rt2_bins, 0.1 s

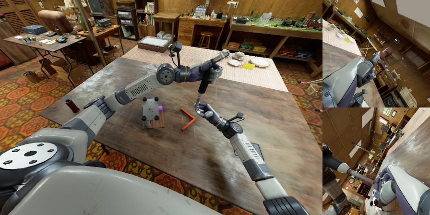R 547 12 192, -37 91 20, 93 38 0, 0, tips 17 41 106, 19 55 108, 6 45 63, -10 43 56, -22 42 51. L 530 -61 418, -26 -96 -4, -96 26 -3, 0, tips 66 -95 79, 22 -35 64, 5 -33 67, -11 -33 67, -28 -42 74. Base. Head 22 49. Camera 122 29 651, 60 24 -76, 37 -93 0

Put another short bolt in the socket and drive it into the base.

0 128 127 127 128 128 128 255 128 128 128 128 128 128 128 128 128 128 128 128 128 128 128 128 128 128 128 128 128 255 128 128 128 128 128 128 128 128 128 128 128 128 128 128 128 128 128 128 128 128
